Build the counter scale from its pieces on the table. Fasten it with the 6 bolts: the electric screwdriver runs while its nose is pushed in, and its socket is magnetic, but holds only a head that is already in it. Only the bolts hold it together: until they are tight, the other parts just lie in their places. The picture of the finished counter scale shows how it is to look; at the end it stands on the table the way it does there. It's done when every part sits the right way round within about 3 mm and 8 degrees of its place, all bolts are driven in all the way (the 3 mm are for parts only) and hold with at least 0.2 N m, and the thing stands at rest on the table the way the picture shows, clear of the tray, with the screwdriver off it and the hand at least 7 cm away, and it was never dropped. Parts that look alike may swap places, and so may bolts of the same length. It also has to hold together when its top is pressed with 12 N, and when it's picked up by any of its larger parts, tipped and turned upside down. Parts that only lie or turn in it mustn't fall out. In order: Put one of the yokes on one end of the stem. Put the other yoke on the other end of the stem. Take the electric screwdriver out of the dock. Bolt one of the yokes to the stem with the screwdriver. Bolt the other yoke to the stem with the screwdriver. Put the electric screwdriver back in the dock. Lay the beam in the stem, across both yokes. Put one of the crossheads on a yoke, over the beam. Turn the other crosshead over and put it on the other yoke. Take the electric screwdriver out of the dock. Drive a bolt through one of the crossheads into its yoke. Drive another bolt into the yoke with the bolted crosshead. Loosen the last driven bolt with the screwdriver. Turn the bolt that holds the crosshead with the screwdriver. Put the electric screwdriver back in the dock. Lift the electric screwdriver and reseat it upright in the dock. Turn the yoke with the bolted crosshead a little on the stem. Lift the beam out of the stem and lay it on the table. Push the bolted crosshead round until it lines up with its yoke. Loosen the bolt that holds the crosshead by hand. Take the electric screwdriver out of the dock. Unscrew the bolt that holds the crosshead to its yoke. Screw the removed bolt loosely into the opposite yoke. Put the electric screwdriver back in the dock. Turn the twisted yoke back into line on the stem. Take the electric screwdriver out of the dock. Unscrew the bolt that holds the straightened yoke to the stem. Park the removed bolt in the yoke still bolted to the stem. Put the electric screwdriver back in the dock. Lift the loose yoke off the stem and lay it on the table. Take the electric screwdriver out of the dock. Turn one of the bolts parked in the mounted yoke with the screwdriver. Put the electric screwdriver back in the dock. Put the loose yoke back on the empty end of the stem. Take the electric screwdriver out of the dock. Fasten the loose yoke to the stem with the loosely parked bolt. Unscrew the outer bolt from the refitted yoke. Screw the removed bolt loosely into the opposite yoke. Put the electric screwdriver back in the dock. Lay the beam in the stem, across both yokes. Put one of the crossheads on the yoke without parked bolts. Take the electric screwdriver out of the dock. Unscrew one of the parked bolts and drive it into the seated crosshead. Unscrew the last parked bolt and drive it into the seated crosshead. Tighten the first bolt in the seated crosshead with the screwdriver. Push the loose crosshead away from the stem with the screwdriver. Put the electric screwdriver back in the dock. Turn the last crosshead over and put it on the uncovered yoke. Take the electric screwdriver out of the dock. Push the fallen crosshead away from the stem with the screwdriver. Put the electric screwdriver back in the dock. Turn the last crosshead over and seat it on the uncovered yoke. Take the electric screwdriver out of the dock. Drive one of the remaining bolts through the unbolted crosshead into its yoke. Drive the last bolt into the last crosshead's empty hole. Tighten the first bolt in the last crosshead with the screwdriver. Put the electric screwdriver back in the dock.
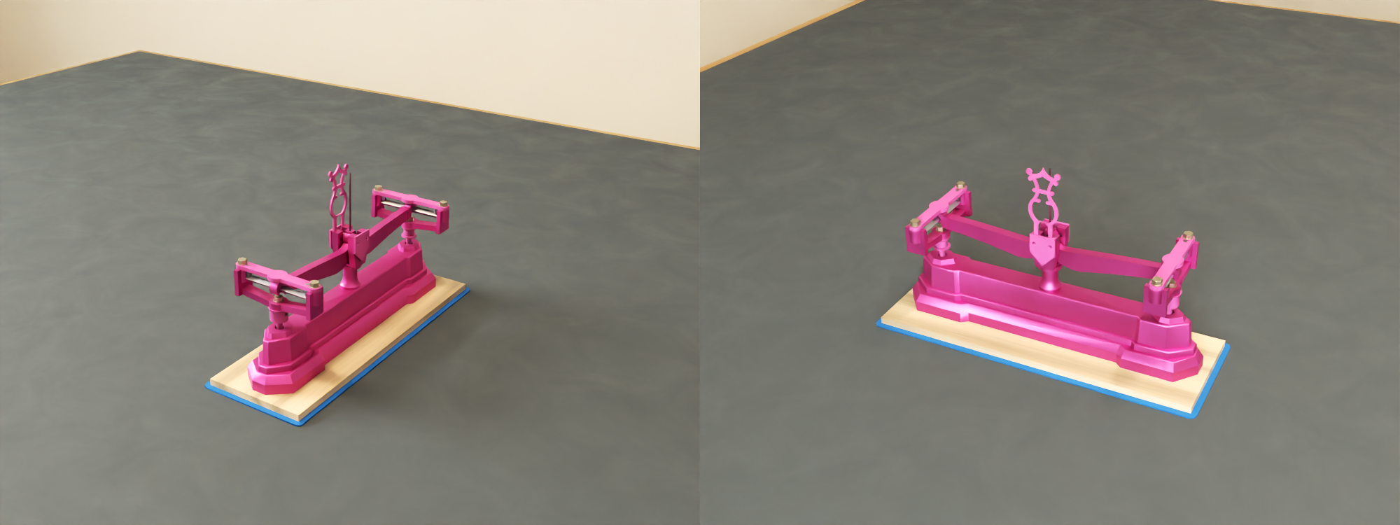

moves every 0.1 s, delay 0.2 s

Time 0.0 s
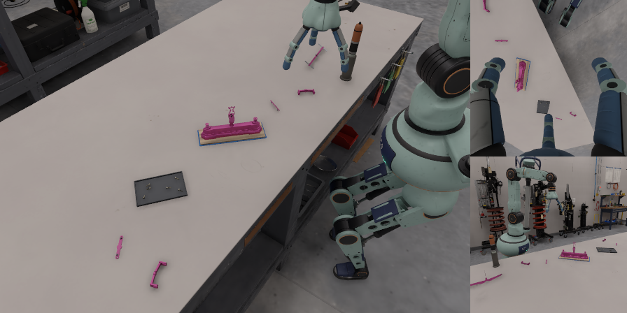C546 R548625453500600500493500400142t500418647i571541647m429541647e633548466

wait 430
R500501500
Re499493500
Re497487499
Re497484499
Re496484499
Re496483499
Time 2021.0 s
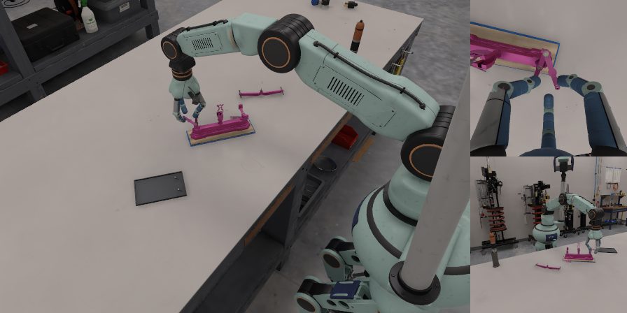C546 R458692476500600500400500500031t500476646i521512647m480512646e527603429

hold
hold
hold
hold
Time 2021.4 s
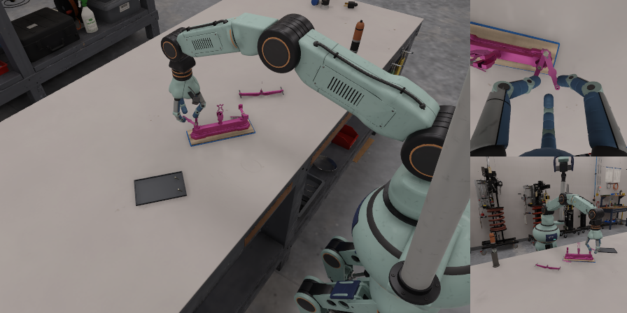C546 R458692476500600500400500500031t500476646i521512647m480512646e527603429

hold
hold
hold
hold
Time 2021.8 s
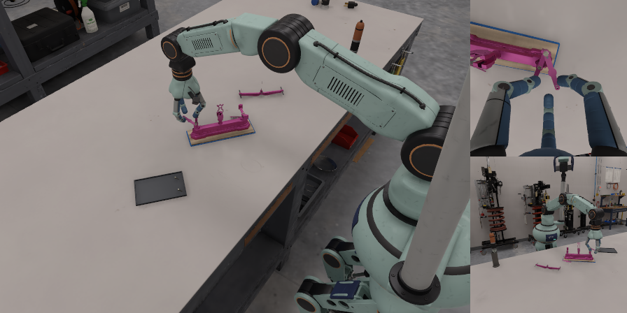C546 R458692476500600500400500500031t500476646i521512647m480512646e527603429

Ri494495496
Ri494496497
R502500501i495496497
R502500501500501500500i496496498
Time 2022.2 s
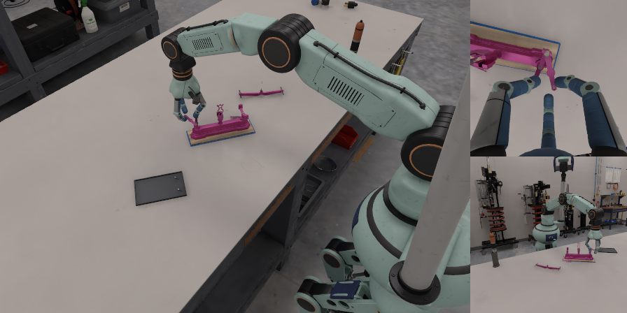C546 R458692476500600500400500500028t500477646i517509645m480512646e527603429

Rt500499500i497496498
R502499502500501500500i497497498
Rt500499501i498497499
R501500501
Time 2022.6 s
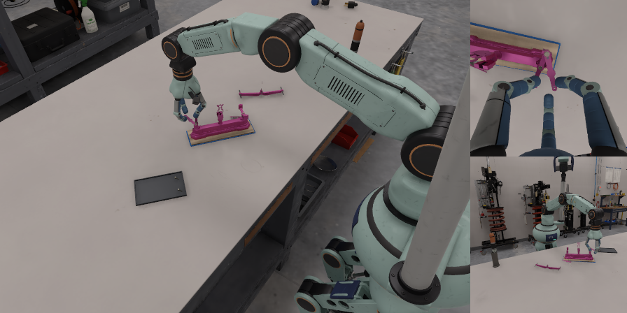C546 R458692476500600500400500501029t500476646i518510645m480512646e527603429

Ri498497499
hold
hold
Ri498498499
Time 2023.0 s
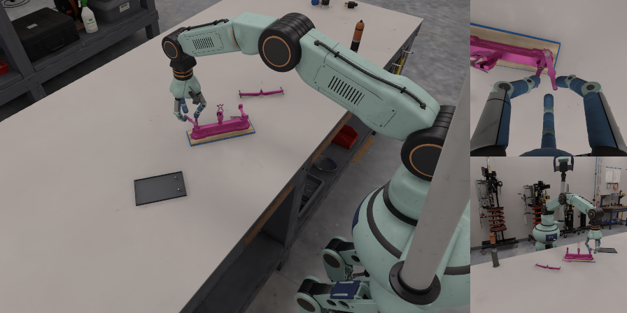C546 R458692476500600500400500502030t500476647i519511646m480512646e527603429

Ri499498500
hold
Rt500500499i499498500
hold
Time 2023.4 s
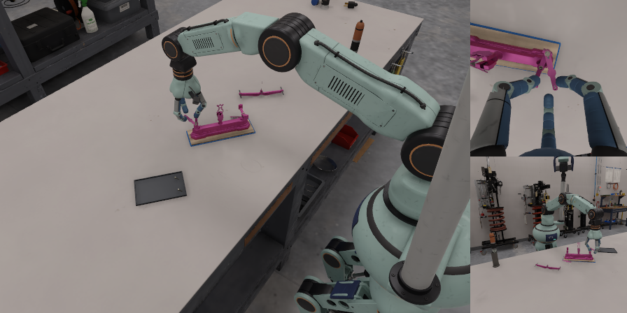C546 R458692476500600500400500502031t500476647i519511646m480512646e527603429

Ri500498499
hold
hold
Ri500499500
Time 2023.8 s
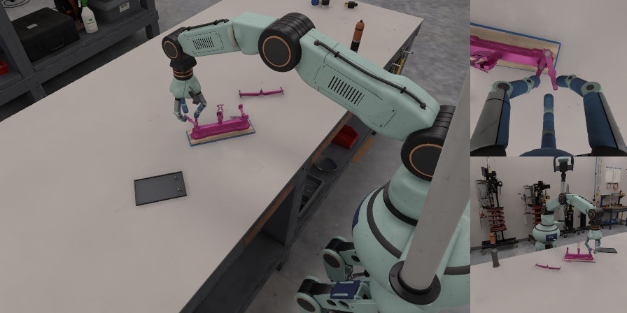C546 R458692476500600500400500502031t500476646i520511646m480512646e527603429

hold
hold
hold
Rt500500501i500499500
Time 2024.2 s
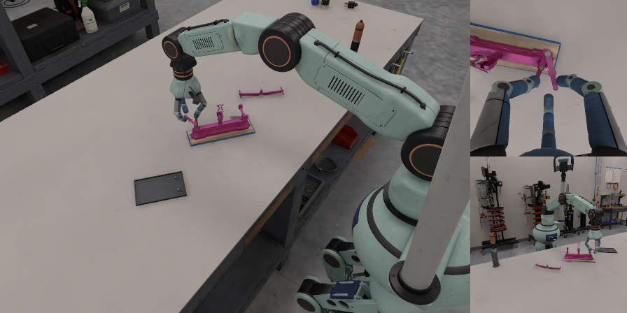C546 R458692476500600500400500502031t500476646i520511646m480512646e527603429

hold
hold
hold
hold
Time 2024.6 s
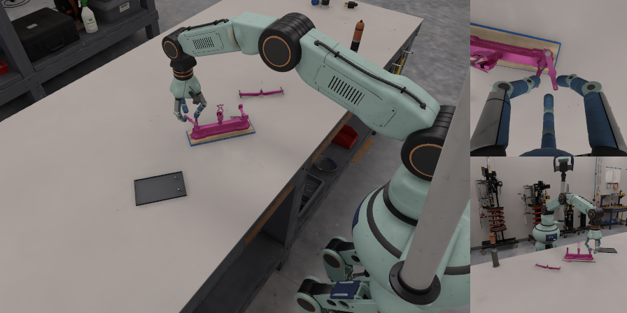C546 R458692476500600500400500502031t500476647i521511646m480512646e527603429

hold
Ri500500501
hold
hold
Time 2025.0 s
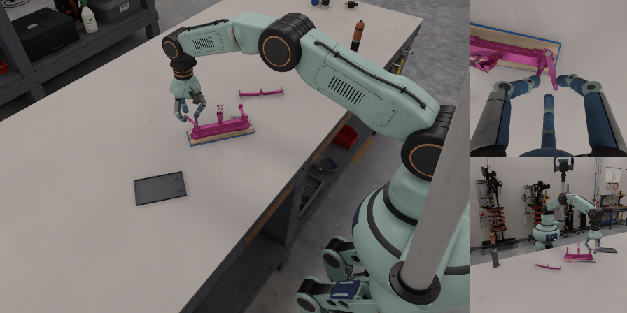C546 R458692476500600500400500502031t500476647i521511646m480512646e527603429

Ri500500499
hold
Rt500500499
hold
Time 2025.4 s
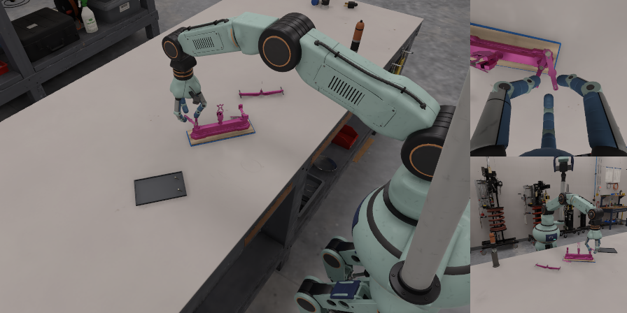C546 R458692476500600500400500502032t500476647i521512647m480512646e527603429

hold
hold
hold
R500500501500501500500
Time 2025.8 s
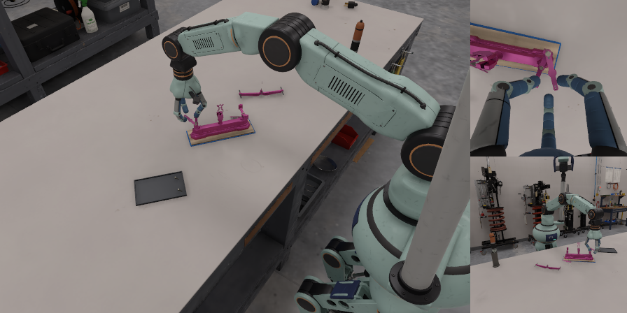C546 R458692476500600500400500502032t500476646i521512646m480512646e527603429

hold
R501500501500501500500t500500501
hold
R501500501500501500500
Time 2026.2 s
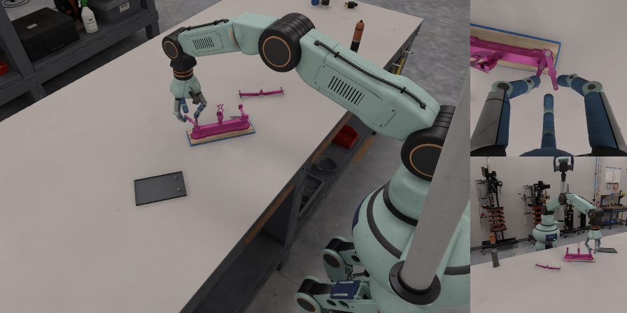C546 R458692476500600500400500503032t500476646i521512646m480512646e527603429

Ri499500500
hold
hold
hold
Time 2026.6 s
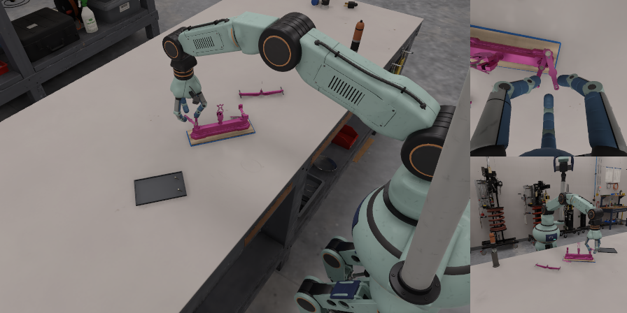C546 R459692477500600500400500505032t500477647i522512647m480512646e527603430

Ri498499500
hold
Rt500499500
hold
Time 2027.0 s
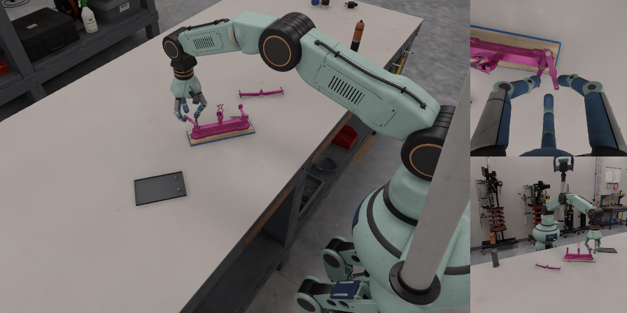C546 R459692477500600500400500505032t500477647i521512647m480512646e527603430

hold
Ri498499499
hold
hold
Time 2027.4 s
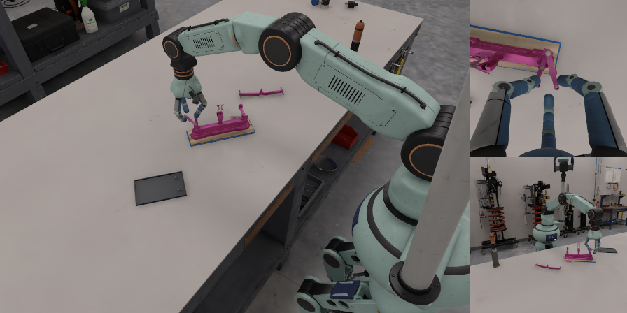C546 R459692477500600500400500505032t500476647i521512647m480512646e527603430

Ri498499499
hold
hold
hold
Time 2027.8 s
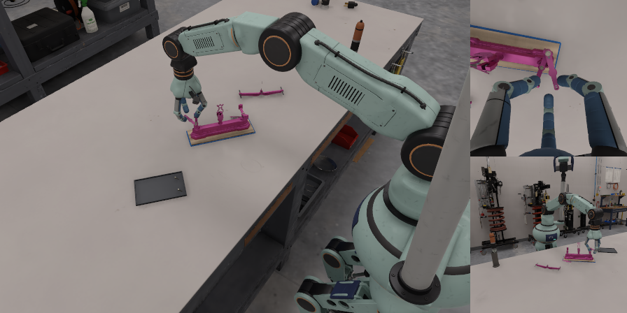C546 R459692477500600500400500505032t500476647i521512647m480512646e527603430

hold
hold
hold
hold
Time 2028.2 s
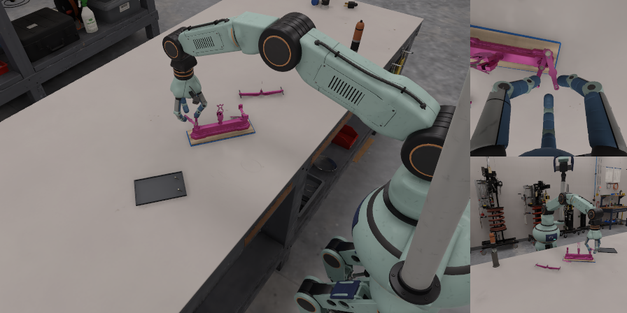C546 R459692477500600500400500505032t500476647i521512647m480512646e527603430

hold
Ri497498499
hold
hold
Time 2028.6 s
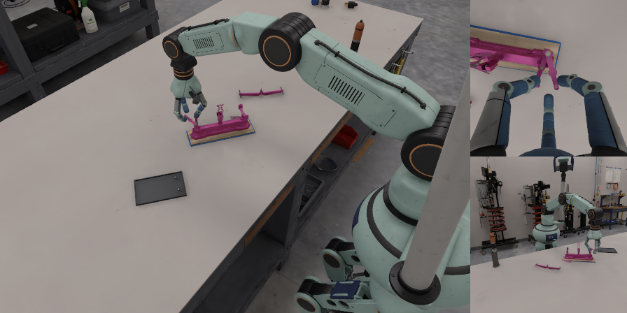C546 R459692477500600500400500505032t500476647i521512647m480512646e527603430

hold
hold
hold
hold
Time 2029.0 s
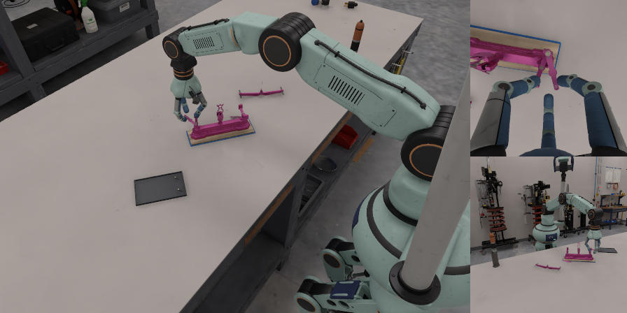C546 R459692476500600500400500505032t500476647i521512647m480512646e527603430

hold
hold
hold
hold
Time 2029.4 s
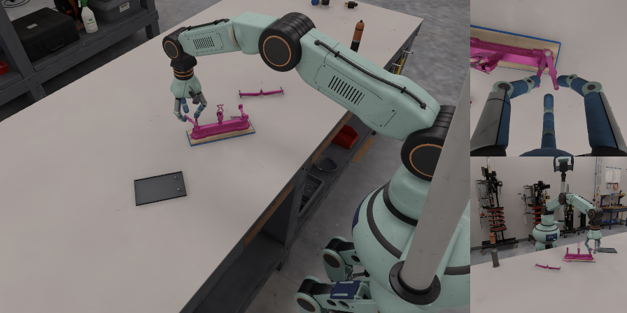C546 R459692476500600500400500505032t500476647i521512647m480512646e527603430

R500500501500501500500
R501500501
R501500501500501500500
hold
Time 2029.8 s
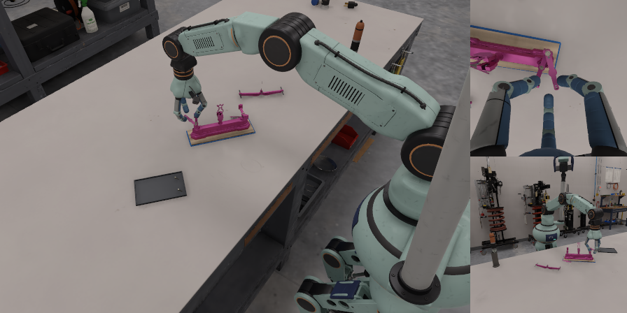C546 R459692477500600500400500505032t500476647i521512647m480512646e527603430

hold
hold
hold
hold
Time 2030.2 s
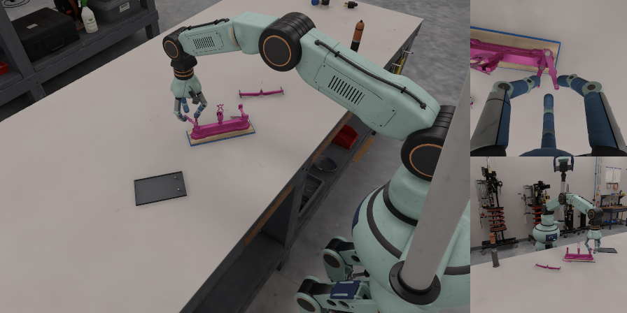C546 R459692477500600500400500506032t500476647i521512647m480512646e527603430

Rt500500499
hold
hold
hold
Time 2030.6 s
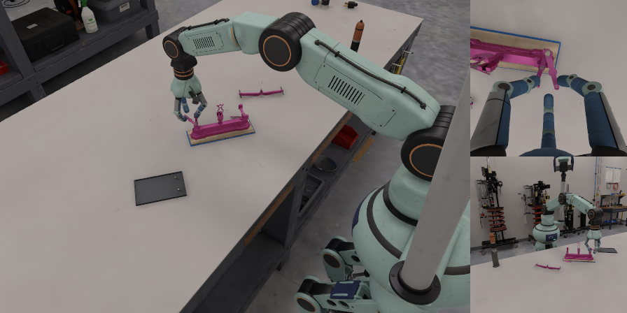C546 R459692477500600500400500506032t500476646i521512647m480512646e527603430

hold
Rt500500501
Ri497497499
hold
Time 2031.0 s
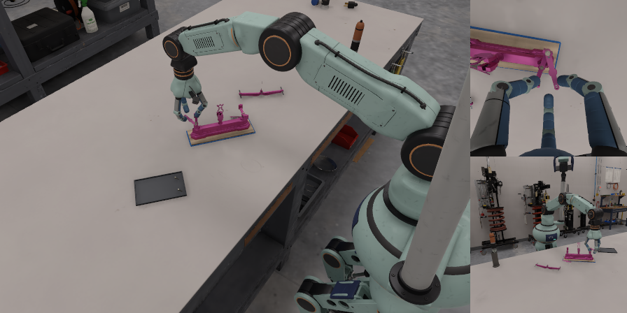C546 R459692477500600500400500506032t500476646i521512647m480512646e527603430

hold
hold
hold
Rt500501500i496498498
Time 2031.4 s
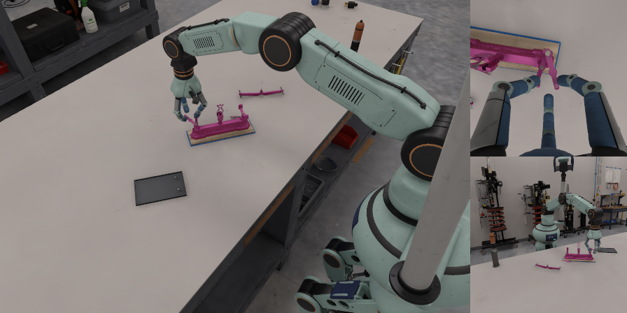C546 R459692477500600500400500506032t500476647i521512647m480512646e527602430

hold
hold
hold
hold
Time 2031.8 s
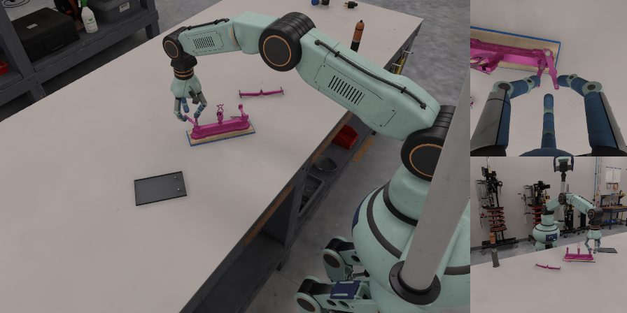C546 R459692477500600500400500506032t500476647i521512647m480512646e527602430

hold
hold
hold
Ri496497498
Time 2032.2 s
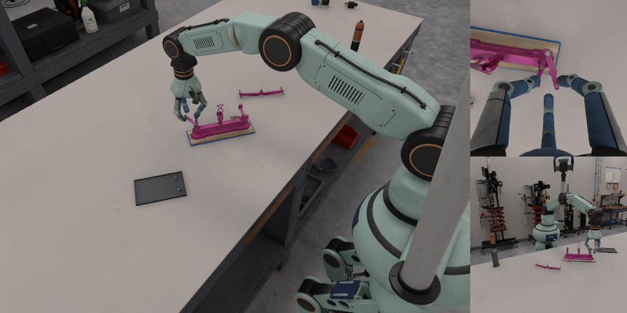C546 R459692477500600500400500506032t500476647i521512646m480512646e527602430

hold
Ri496497499
hold
hold
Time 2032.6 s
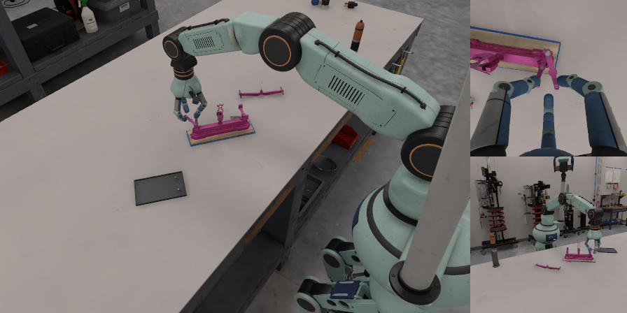C546 R459692477500600500400500506032t500476647i521512646m480512646e527603430

hold
hold
hold
R501501501500501500500i496497498
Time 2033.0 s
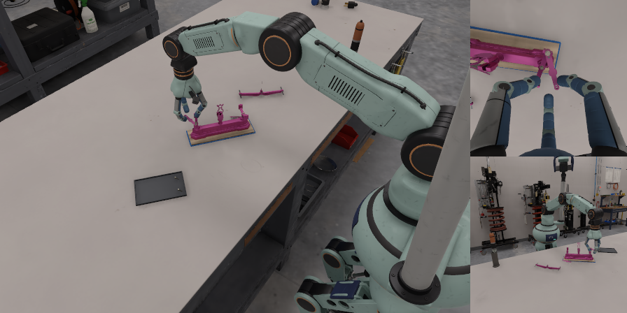C546 R459692477500600500400500506032t500476647i521512647m480512646e527602430

Rt500500499
R501500501500501500500
R501500501500501500500
R501500501500501500500
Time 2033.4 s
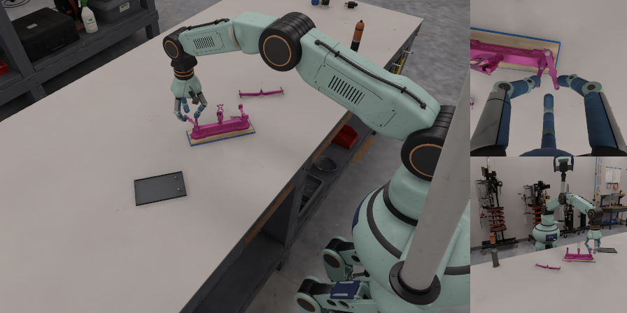C546 R459692477500600500400500507032t500476646i521512647m480512646e527602430

hold
hold
Rt500500501i495496498
hold
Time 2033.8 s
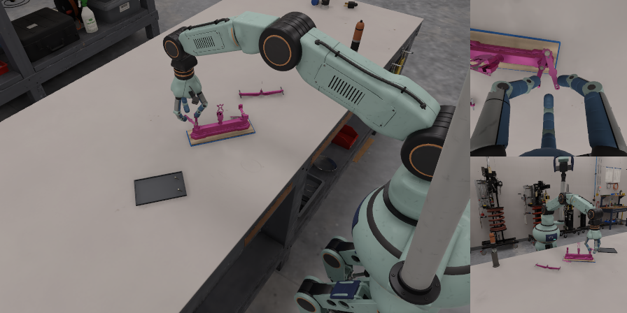C546 R459692477500600500400500509032t500476646i521512647m480512646e527602430

hold
hold
hold
hold
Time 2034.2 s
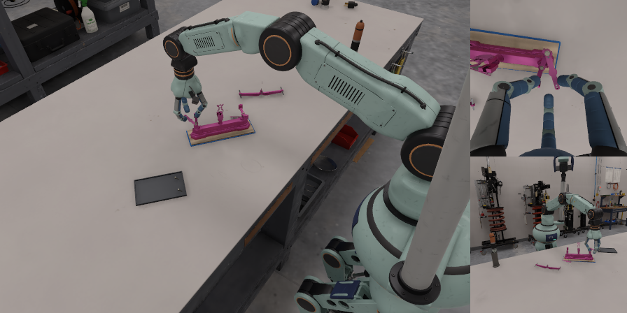C546 R459692477500600500400500509032t500476647i521512647m480512646e527602430

Ri494496498
hold
hold
hold
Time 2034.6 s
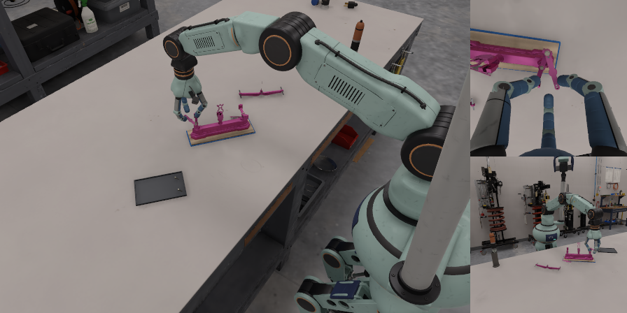C546 R459692477500600500400500509032t500476647i521512647m480512646e527602430

hold
hold
hold
hold
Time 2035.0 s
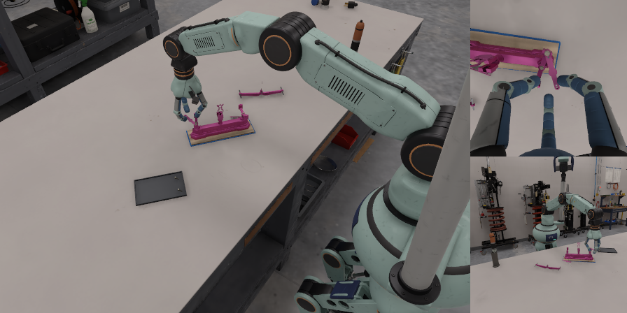C546 R459692477500600500400500509032t500476647i521512647m480512646e527602430

hold
hold
hold
Rt500500499
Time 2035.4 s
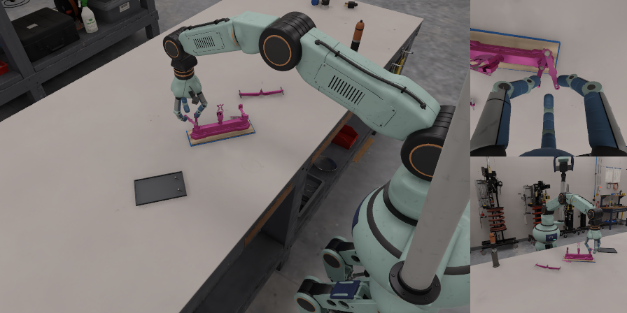C546 R459692477500600500400500509032t500476647i521512647m480512646e527602430

hold
Ri494496497
hold
hold
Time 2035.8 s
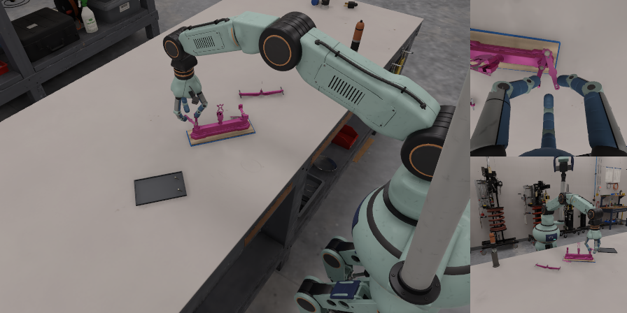C546 R459692477500600500400500509032t500476646i521512647m480512646e527602430

hold
Rt500501501i494496498
hold
hold
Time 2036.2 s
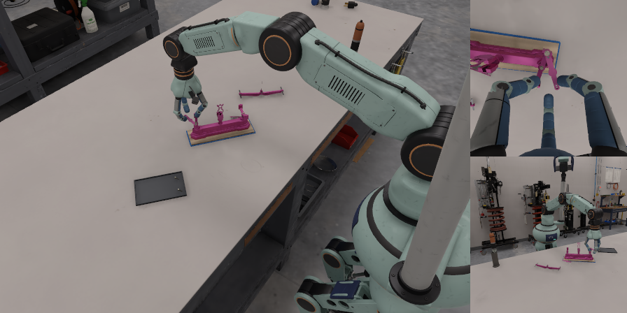C546 R459692477500600500400500509032t500476646i521512646m480512646e527602430

hold
hold
hold
R501500501500501500500
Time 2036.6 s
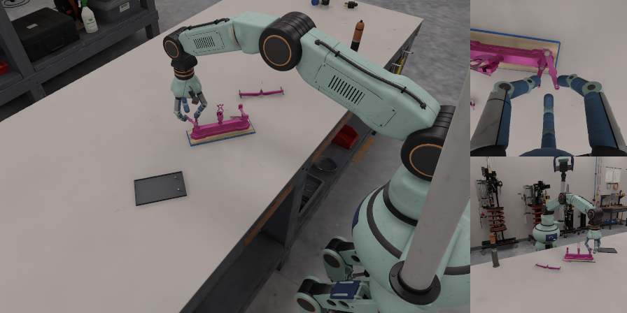C546 R459692477500600500400500509032t500476647i521512647m480512646e527602430

hold
R502501501500501500500t500500499
hold
R501500501500501500500
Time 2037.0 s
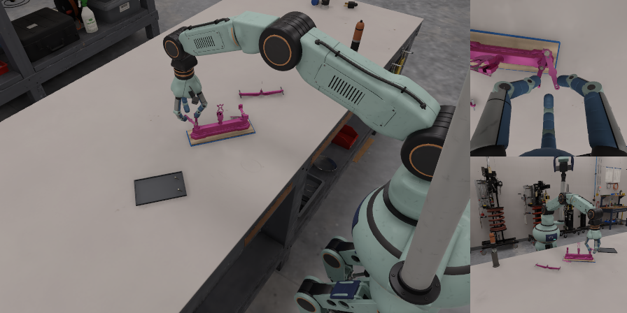C546 R459692477500600500400500510032t500476647i521512647m480512646e527602430

hold
hold
hold
hold
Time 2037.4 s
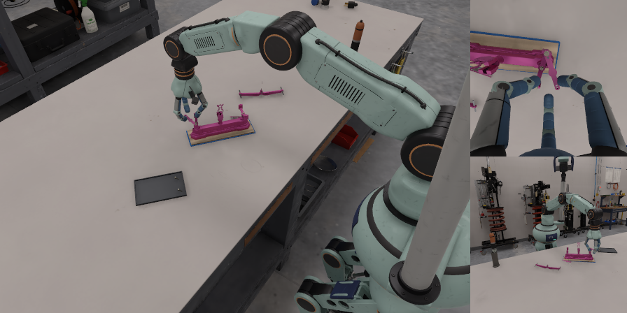C546 R459692477499600500401499511032t500476646i521512647m480512646e528602430

Ri493495497
hold
hold
hold
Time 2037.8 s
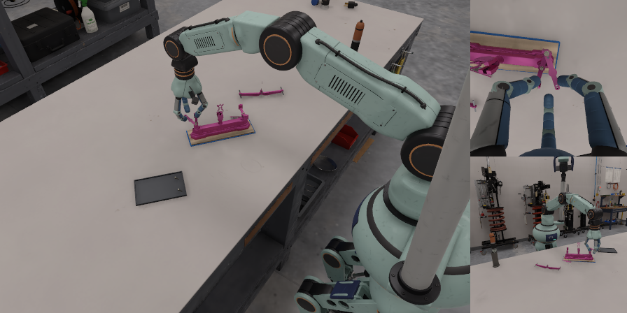C546 R459692477499600500401499511032t500476646i521512647m480512646e528602430

hold
hold
hold
hold
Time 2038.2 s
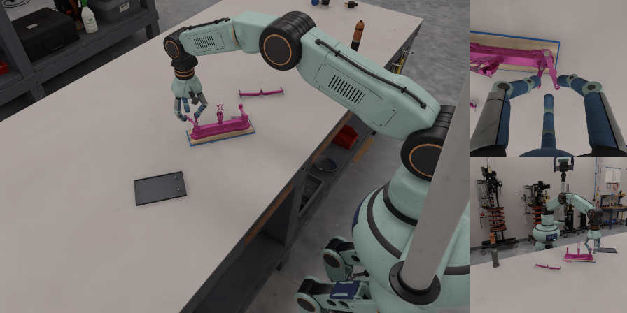C546 R459692477499600500401499511032t500476646i521512647m480512646e528602430

hold
hold
hold
hold
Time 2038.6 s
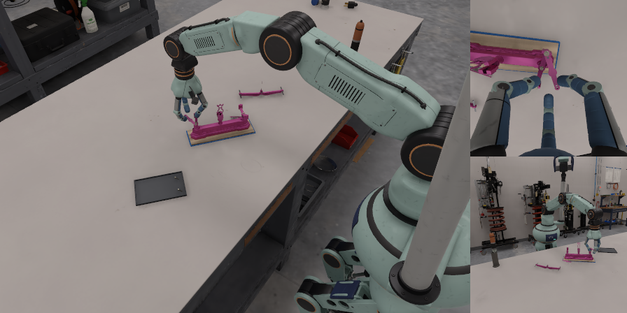C546 R459692477499600500401499511032t500476646i521512647m480512646e528602430

hold
hold
hold
hold
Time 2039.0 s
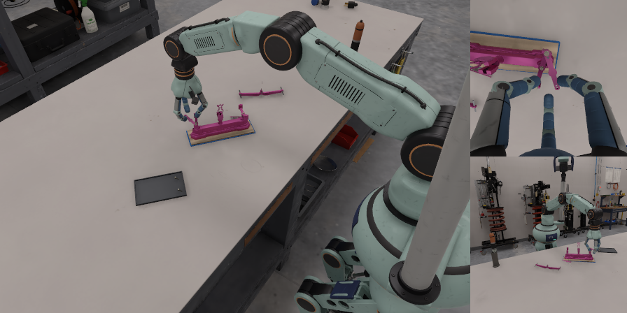C546 R459692477499600500401499511032t500476646i521512647m480512646e528602430

hold
hold
hold
hold
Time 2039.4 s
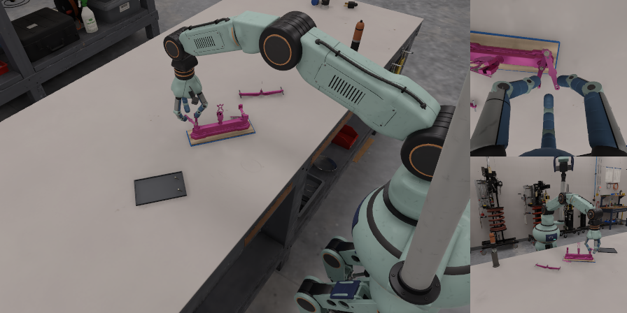C546 R459692477499600500401499511032t500476646i521512647m480512646e528602430

Ri493495497
hold
hold
Ri496496498
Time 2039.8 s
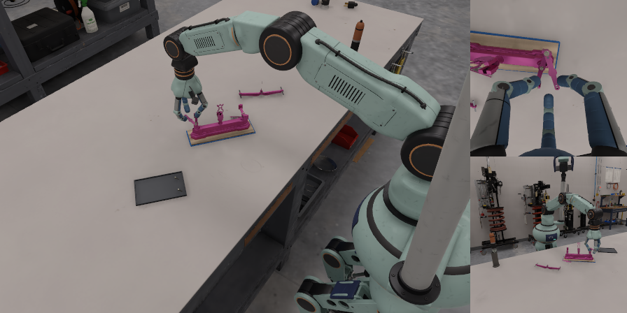C546 R459692477499600500401499511032t500476646i521512647m480512646e528602430

Rt500500501
Ri497497499
hold
R501500501i497498499
